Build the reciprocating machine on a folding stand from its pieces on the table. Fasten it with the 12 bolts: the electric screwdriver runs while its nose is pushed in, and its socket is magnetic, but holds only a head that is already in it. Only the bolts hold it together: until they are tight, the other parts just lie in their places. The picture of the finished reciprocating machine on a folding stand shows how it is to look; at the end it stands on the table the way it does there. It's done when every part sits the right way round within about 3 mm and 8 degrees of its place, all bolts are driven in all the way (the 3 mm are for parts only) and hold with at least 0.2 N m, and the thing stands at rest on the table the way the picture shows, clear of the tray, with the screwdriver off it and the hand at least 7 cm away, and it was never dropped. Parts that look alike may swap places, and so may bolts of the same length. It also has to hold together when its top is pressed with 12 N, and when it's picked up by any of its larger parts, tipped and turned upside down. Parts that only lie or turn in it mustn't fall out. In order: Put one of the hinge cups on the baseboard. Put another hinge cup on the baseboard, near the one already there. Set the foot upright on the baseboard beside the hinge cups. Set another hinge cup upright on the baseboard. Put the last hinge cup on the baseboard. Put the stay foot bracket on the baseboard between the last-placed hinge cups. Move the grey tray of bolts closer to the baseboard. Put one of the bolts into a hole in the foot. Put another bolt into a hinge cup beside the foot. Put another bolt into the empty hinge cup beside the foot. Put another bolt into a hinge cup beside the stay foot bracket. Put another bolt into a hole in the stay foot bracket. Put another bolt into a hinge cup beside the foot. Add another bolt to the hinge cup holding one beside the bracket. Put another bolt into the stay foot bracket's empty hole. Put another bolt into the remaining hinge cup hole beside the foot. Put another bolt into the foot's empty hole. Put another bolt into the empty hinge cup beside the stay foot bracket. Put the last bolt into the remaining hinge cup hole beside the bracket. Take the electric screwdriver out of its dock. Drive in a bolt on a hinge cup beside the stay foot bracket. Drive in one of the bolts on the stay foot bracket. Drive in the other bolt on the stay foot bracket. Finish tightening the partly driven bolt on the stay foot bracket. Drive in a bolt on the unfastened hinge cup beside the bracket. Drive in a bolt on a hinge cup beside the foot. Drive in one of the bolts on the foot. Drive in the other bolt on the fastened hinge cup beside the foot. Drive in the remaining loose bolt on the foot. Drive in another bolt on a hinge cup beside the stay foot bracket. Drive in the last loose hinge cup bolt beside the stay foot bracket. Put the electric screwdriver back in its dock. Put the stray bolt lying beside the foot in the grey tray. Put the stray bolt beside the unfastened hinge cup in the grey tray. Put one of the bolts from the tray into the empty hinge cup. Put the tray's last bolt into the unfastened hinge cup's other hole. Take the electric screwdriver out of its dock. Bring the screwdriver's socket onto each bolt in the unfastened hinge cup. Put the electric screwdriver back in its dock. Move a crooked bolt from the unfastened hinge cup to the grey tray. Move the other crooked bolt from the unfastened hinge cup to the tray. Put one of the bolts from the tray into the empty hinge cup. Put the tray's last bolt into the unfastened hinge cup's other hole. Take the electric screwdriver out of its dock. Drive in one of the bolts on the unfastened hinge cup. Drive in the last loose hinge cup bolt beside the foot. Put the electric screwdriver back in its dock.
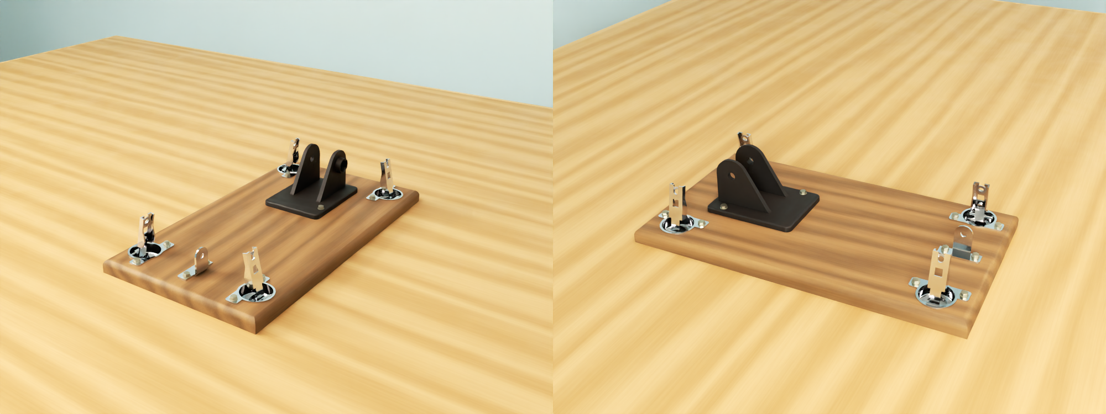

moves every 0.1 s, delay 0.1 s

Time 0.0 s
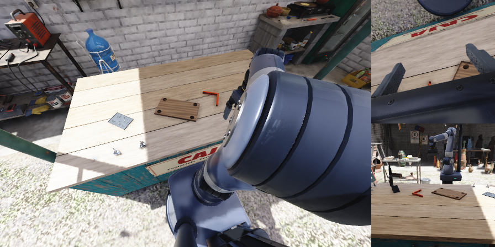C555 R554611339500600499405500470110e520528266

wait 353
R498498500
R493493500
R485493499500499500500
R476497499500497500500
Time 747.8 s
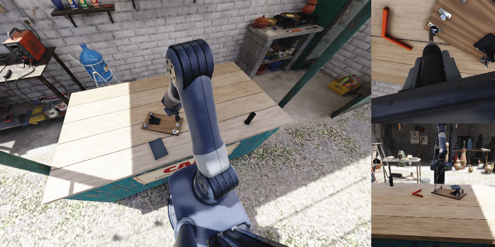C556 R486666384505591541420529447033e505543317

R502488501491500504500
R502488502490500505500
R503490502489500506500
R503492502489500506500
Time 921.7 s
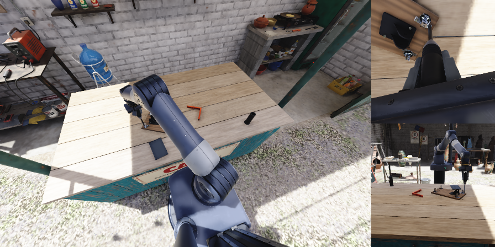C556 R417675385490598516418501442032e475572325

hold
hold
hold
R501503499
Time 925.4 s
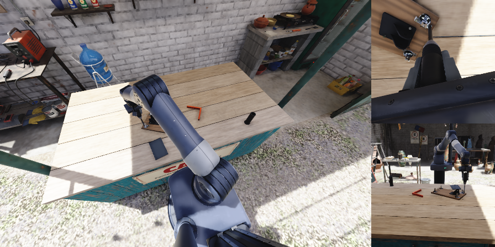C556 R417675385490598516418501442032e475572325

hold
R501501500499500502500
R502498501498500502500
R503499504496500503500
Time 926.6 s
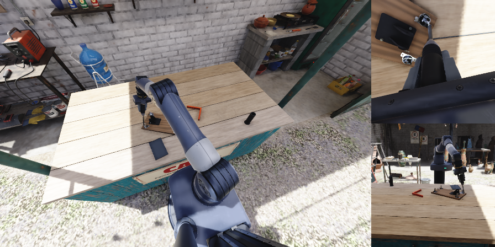C556 R423676395475596485421471447032e482585339

R503502506495500503500
R502501503497501503500
R501498502
R500496501
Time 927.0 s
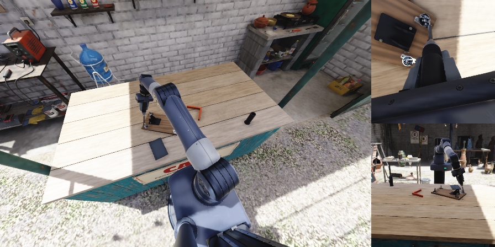C556 R424677398471593478422464449032e484593343

R500494501
R501492501501500500500
R503490501502500499500
R503485502
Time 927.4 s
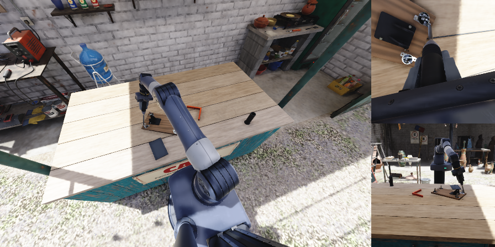C556 R424675398472594480422465449032e484592343

R505481504502500499500
R508479508505500498500
R509476511508500496500
R510478512511500495500
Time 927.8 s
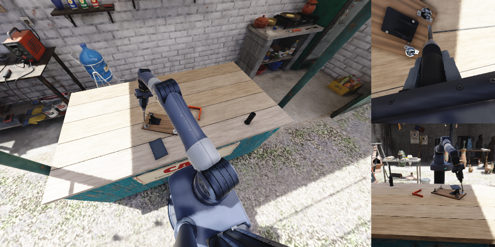C556 R426668401474595485421470447032e485587342

R510482512513500494500
R510486511514500493500
R509491510513500494500
R508496509510500495500
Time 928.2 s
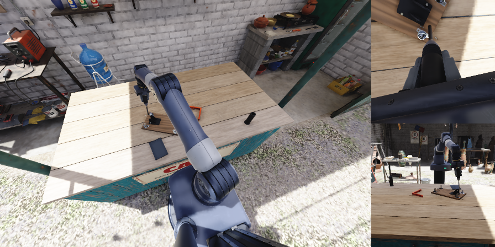C556 R429661407483598504419488443032e485578337

R508499508508500496500
R506502506506500497500
R504505504504500498500
R503505502
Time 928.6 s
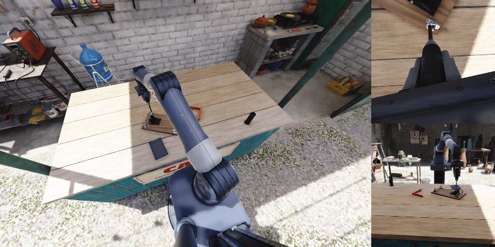C556 R432662410488598515418499442032e485575336

hold
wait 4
R501498499
hold
hold
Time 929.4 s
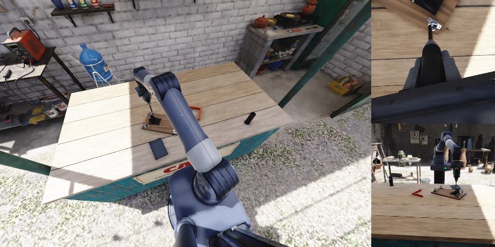C556 R432663411489598516418500442032e485576336

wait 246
R501495498
R501490496
R500486491
R499485481
R498486472
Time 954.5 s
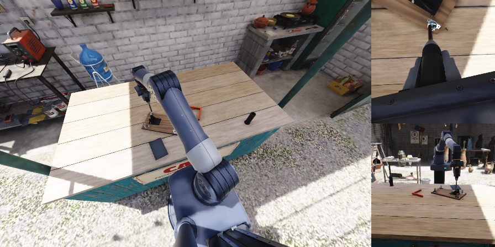C556 R432660409489598516418500442032e485573334

R498491466
R498498466
R499504470
R499507478
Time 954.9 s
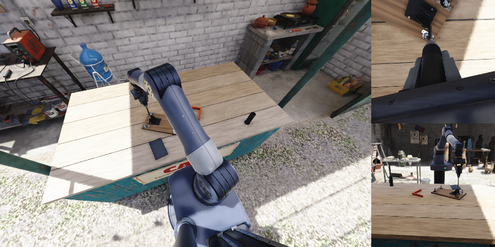C556 R431657396489598516418500442032e485563326

R500508487
R501507494
hold
hold
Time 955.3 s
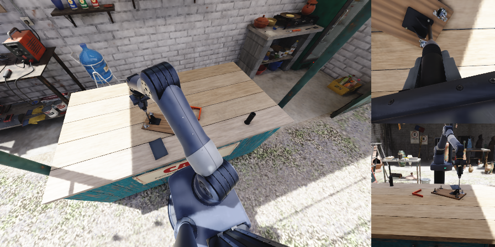C556 R430661390489598516418500442032e485561324

hold
hold
hold
hold
hold
R501498499
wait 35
R501500499
R502504499
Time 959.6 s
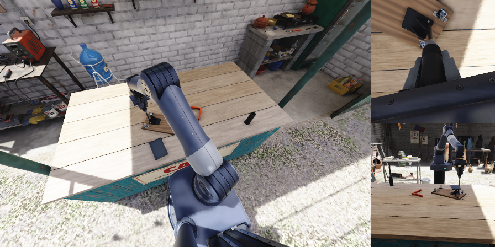C556 R430662389489598516418500442032e484561324

R502507499
R502509500
R502509500
R501509499
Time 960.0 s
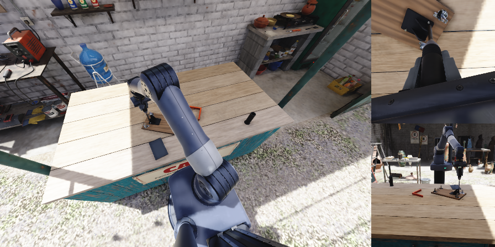C556 R430665389489598516418500442032e484563325

R501508499
R501506499
R501503500
R501502499
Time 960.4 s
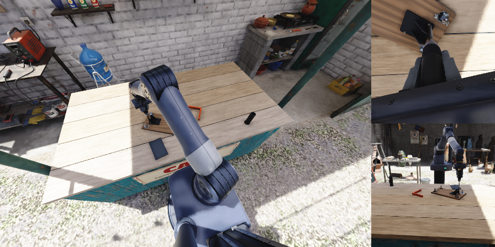C556 R430669389489598516418500442032e483565326

R502502499
R502502499
R501501500
R501500500
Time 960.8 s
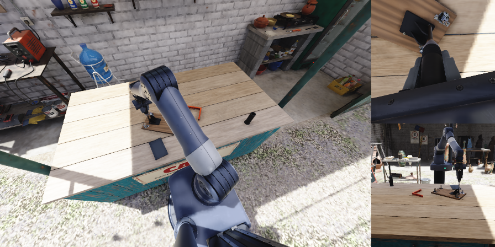C556 R430671389489598516418500442032e483565326

R501500499
R501500499
R501501499
R501502499
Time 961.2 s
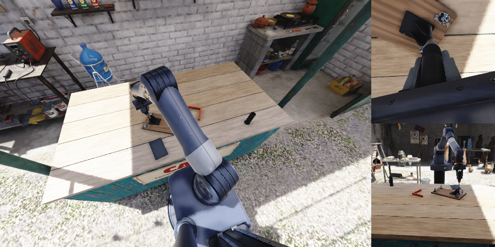C556 R430672389489598516418500442032e482566327

R501503499
R501504499
hold
R501503499
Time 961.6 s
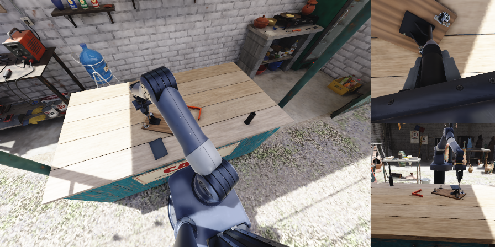C556 R430672390489598516418500442032e482566327

R501503499
hold
R500503499
R501504499
